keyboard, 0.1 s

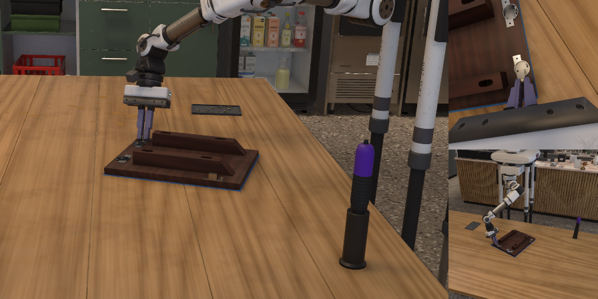R -176 560 1791, -5 92 -38, -98 3 20, 6. Base. Camera 591, 1 31 95, 100 -5 0

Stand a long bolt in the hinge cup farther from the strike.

> z12
